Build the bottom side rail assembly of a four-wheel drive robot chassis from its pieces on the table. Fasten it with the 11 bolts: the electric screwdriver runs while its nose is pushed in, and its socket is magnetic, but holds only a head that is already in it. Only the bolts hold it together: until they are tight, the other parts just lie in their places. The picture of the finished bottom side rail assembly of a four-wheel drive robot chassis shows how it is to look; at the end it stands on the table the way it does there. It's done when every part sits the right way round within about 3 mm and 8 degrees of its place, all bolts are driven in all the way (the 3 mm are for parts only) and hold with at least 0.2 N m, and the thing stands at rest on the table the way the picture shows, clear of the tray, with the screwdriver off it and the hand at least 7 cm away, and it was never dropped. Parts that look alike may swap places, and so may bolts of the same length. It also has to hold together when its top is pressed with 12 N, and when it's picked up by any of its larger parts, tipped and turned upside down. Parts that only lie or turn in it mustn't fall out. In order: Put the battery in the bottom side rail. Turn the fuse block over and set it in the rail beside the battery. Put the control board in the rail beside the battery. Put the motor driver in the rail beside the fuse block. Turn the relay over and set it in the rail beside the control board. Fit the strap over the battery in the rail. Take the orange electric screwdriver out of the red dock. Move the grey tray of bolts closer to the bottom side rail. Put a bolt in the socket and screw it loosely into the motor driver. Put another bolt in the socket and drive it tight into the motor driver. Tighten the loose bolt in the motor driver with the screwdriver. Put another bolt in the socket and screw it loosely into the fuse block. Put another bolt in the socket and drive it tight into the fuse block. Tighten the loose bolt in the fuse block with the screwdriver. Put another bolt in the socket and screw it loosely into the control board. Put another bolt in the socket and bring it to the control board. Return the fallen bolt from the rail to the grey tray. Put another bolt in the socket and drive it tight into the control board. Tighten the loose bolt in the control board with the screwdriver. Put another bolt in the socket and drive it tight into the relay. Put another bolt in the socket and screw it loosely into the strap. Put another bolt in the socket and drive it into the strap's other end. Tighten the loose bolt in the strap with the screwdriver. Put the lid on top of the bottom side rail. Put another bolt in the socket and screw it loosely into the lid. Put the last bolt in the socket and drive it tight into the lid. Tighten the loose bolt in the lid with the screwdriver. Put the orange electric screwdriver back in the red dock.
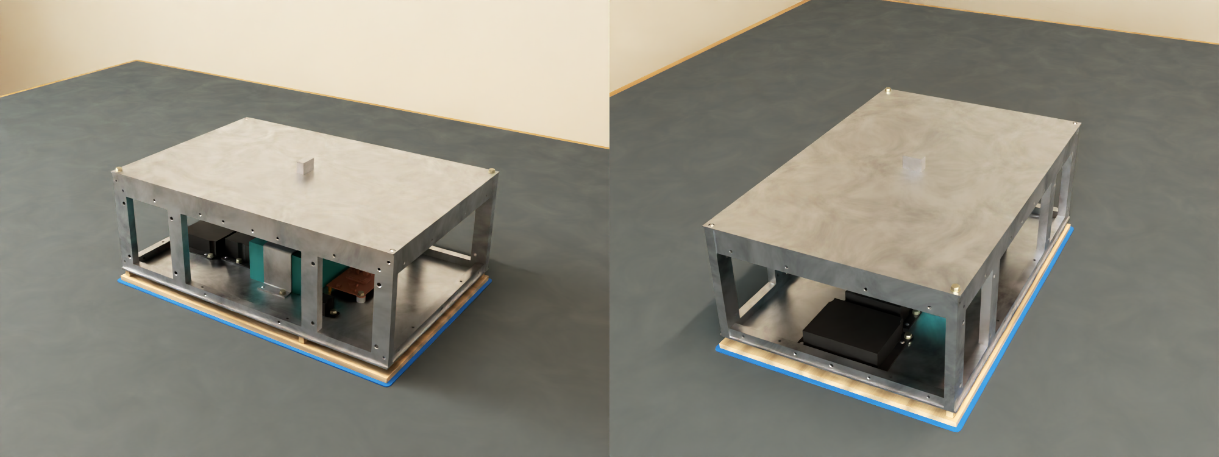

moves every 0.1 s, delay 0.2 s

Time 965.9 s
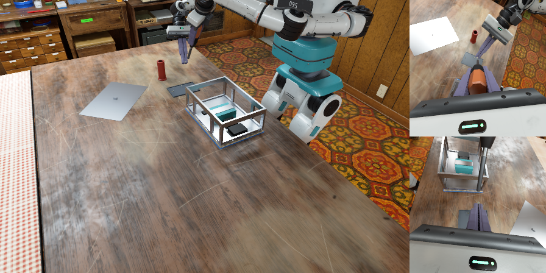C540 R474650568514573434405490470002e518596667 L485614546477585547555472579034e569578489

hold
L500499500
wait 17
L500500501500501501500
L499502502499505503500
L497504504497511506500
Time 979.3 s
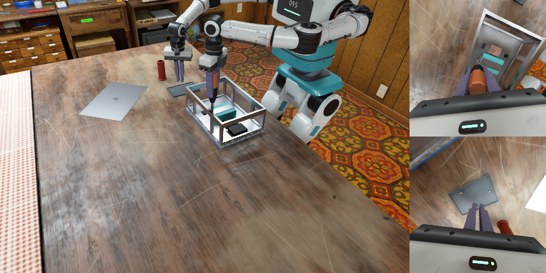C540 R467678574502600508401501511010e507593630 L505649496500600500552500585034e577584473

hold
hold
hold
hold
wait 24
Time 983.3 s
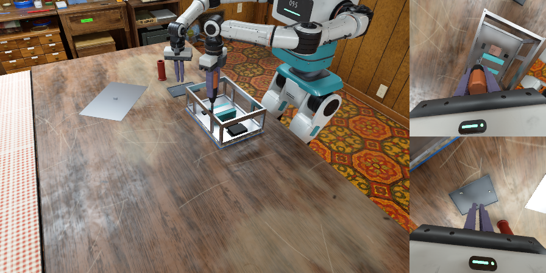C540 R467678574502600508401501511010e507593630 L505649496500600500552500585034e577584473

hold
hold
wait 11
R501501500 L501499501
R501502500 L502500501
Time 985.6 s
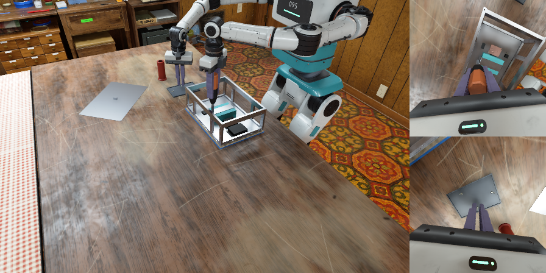C540 R467683574502600508400501510010e507594630 L506650496500600500552500585034e578585473

R500503500 L501499499
R500503500500500500500
R500503499 L501499500
R500503500 L500499501
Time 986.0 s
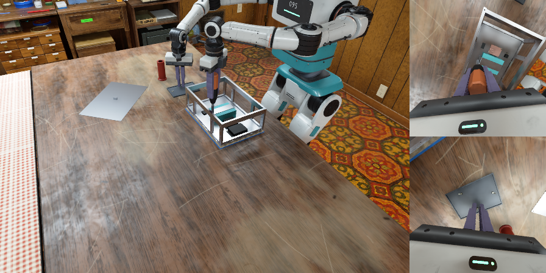C540 R467685575502600507400501509010e507595630 L506650496500600500552500585034e578585472

R500503500 L500499501
R500503500 L500500500
R500503500
R501502500 L500500500
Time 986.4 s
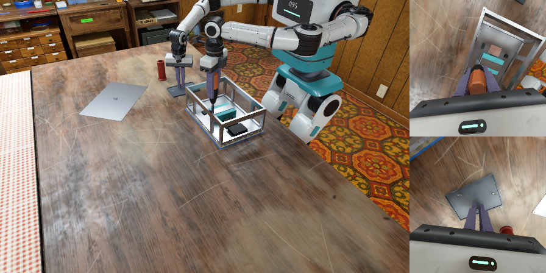C540 R467687574502600507400501509010e507596629 L506650496500600500552500585034e578585472

L500500500
hold
hold
hold
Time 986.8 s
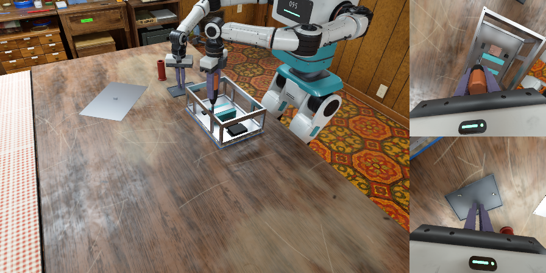C540 R467687574502600507400501509010e507596629 L506651496500600500552500585034e578585472

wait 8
L500499500
L500502500
L500504500
L500504500
L500505500
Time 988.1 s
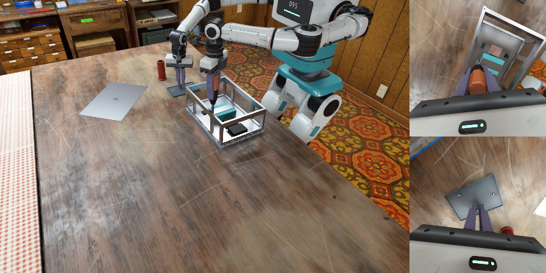C540 R468687574502600507400501509010e507596629 L506651496500600500552500585034e578586472

hold
hold
hold
hold
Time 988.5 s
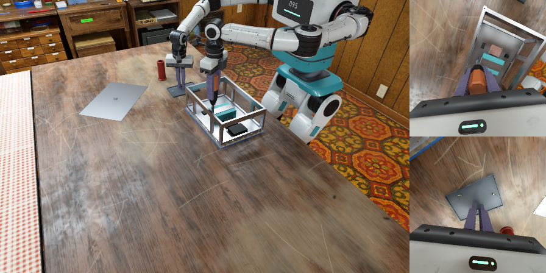C540 R468687574502600507400501509010e507596629 L506652496500600500552500585034e578586472

hold
hold
hold
hold
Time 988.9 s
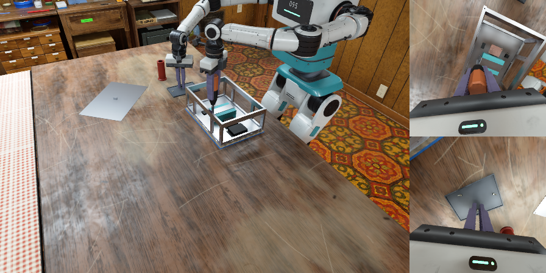C540 R468687574502600507400501509010e507596629 L506652496500600500552500585034e578586472

hold
hold
hold
hold
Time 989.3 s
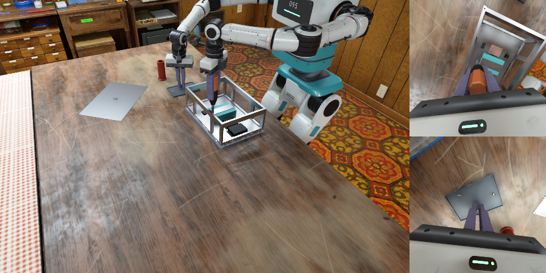C540 R468687574502600507400501509010e507596629 L506652496500600500552500585034e578586472

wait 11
L500504500
hold
hold
hold
hold
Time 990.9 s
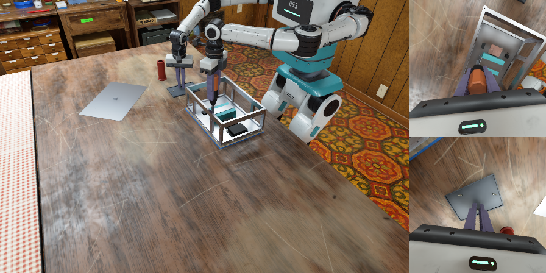C540 R468687574502600507400501509010e507596629 L506652496500600500552500585034e578586472

hold
hold
hold
hold
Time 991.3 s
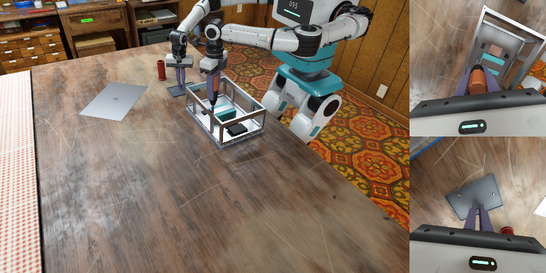C540 R468687574502600507400501509010e507596629 L506652496500600500552500585034e578586472

hold
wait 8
L500500500
L500497500
L500493500
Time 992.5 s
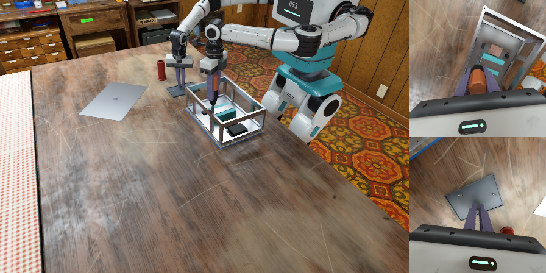C540 R468687574502600507400501509010e507596629 L506652496500600500552500585034e578586472

L500488500
L499480500
L499477500
L499480501
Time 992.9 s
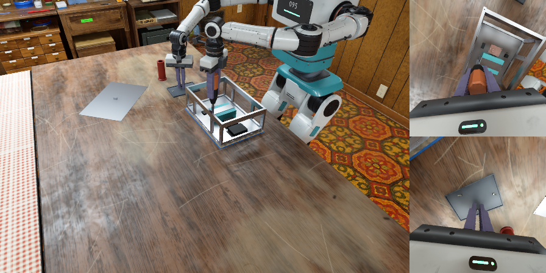C540 R468687574502600507400501509010e507596629 L506650496500600500552500585034e578585472

L500486501
L500492501
L500496500
hold
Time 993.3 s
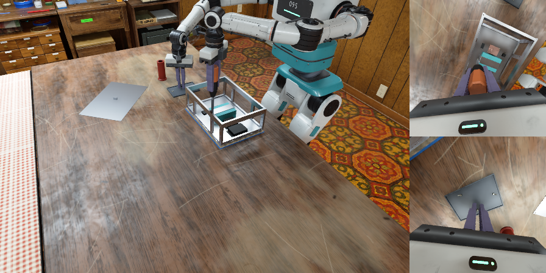C540 R468687574502600507400501509010e507596629 L506642496500600500552500585034e578581473

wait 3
R500501500500500500497
hold
hold
R500501500500500500507
hold
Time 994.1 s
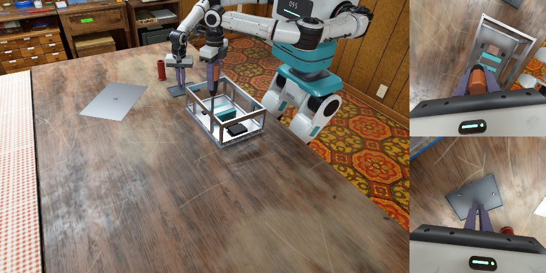C540 R468687574502600507400501509010e507596629 L506641496500600500552500585034e578581473

R500501501500500500497
hold
hold
R500501500500500500507
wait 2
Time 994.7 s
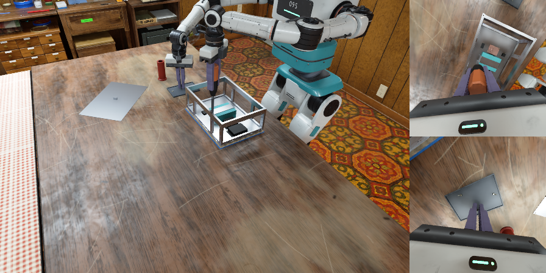C540 R468687574502600507400501509007e507596629 L506641496500600500552500585034e578581473

hold
hold
hold
hold
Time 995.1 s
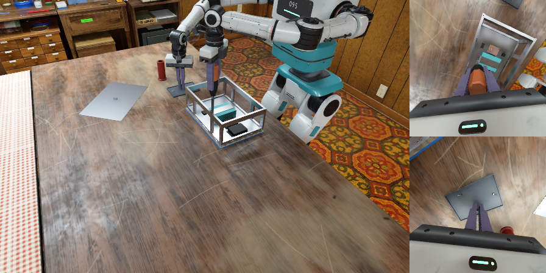C540 R468687574502600507400501509007e507596629 L506641496500600500552500585034e578581473

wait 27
R500499501
R500495501
R502493497
R506494490
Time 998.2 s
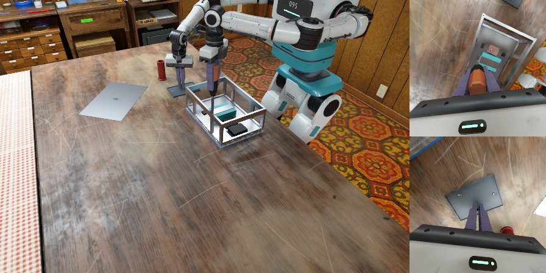C540 R468687575502600507400501509007e507596629 L506641496500600500552500585034e578581473

R507498488
R505501491
R503504495
R501506498
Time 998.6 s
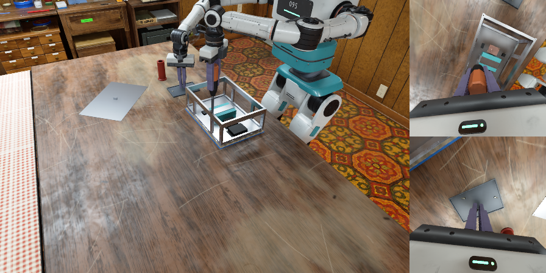C540 R470685571502600508400501509007e507596627 L506641496500600500552500585034e578581473

R501505499
R501502500500500500514
R500500500500500500503
hold
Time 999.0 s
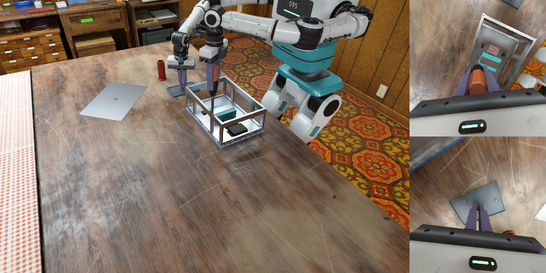C540 R470687570502600507400501509007e507597627 L506641496500600500552500585034e578581473

hold
hold
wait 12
R500498501
R501494500
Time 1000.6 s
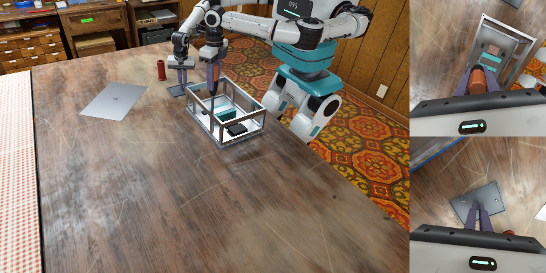C540 R470687570502600507400501509009e507597627 L506641496500600500552500585034e578581473

R501490503
R501487510
R501488513
R501492511
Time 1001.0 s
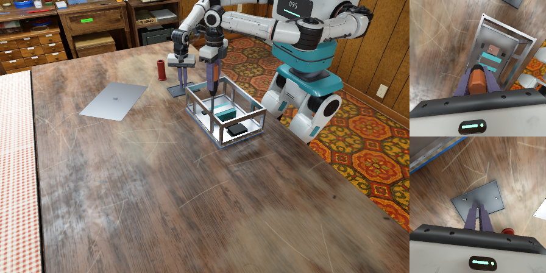C540 R470683572502600507400501509009e507594630 L506641496500600500552500585034e578581473

R501496507
R500498503
hold
hold
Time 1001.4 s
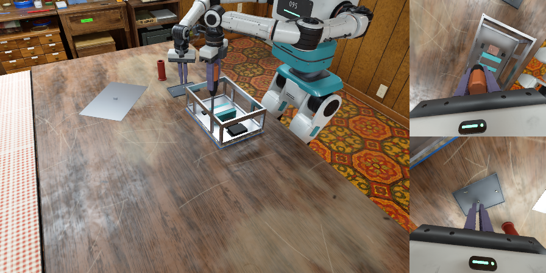C540 R471681575502600507400501509009e507593633 L506641496500600500552500585034e578581473

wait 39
R500503501
R500508501
R500510502
R501510502
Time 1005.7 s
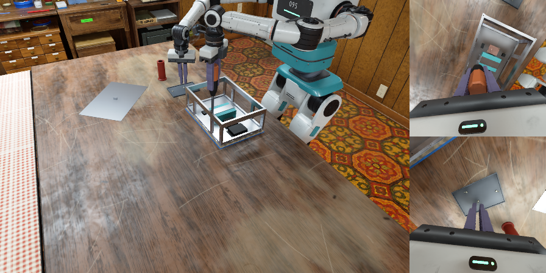C540 R471683576502600507400501509009e507594633 L506641496500600500552500585034e578581473

R501508501
R500506501
R500505500500499501500
R500505500
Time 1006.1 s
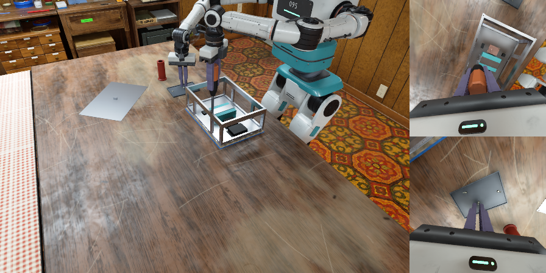C540 R471686576502600507400501509009e507596633 L506641496500600500552500585034e578581473

R501504500500500500500
hold
hold
hold
hold
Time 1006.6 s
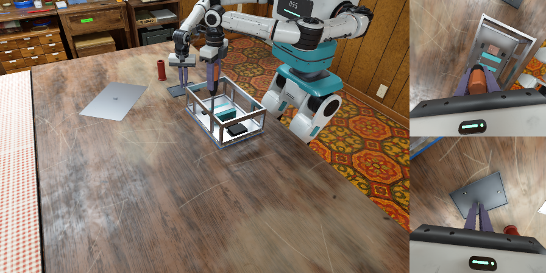C540 R471687576501600507400501508009e507596633 L506641496500600500552500585034e578581473

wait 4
R500502500500500500491
hold
hold
R500502501
hold
hold
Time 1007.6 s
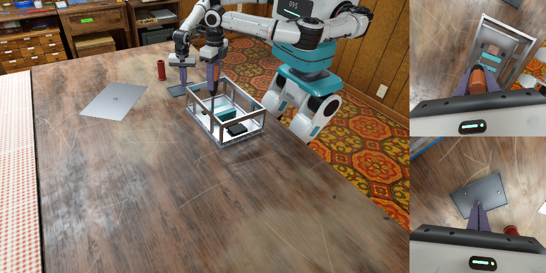C540 R471687576501600507400501508002e507596633 L506641496500600500552500585034e578581473

hold
hold
hold
hold
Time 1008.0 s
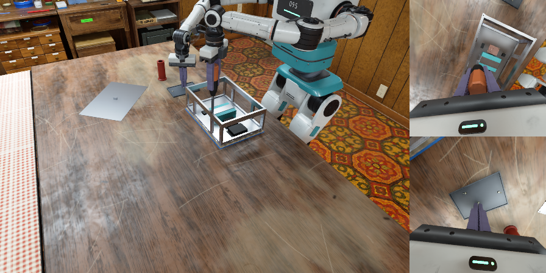C540 R471687576501600507400501508002e507596633 L506641496500600500552500585034e578581473

hold
hold
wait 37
R500500501 L500495500
R500496501 L500490500
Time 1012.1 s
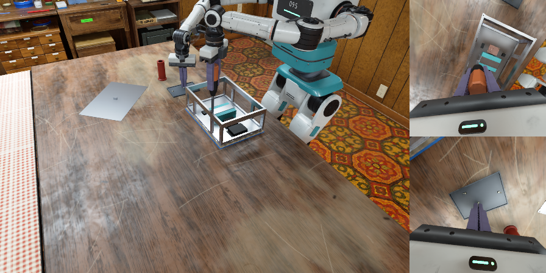C540 R471687576501600507400501508002e507596633 L506641496500600500552500585034e578581473

R500490501 L500481500
R500484500 L499472500
R500479499497498499500 L497464504501500501500
R500476497492496498500 L496460510502500501500
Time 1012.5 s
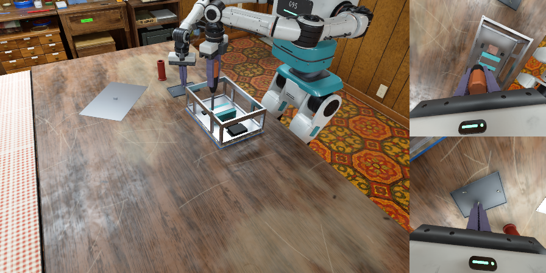C540 R471683576501600507400501508002e507594634 L505634496500600500552500585034e577577474

R502472494484492497500 L491466523506500503500
R503469491477488497500 L486476536510500505500
R504468490472486498500 L483484543511500506500
R504467490471486498500 L481489545512500506500
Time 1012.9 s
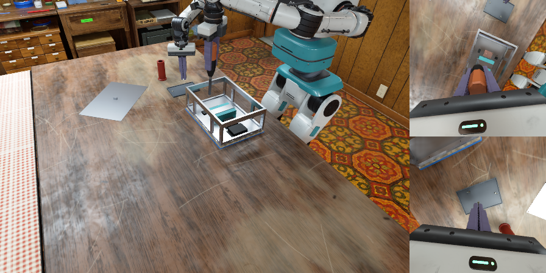C540 R471673574504599490400504499002e508592641 L502621503497600507552496585034e576572477

R504467490472487500500 L480492545513499507500
R504470490475489501500e513504528 L480492545513500507500
R503474492479492502500 L482492544513500507500
R502479495483494502500 L483493544513500507500
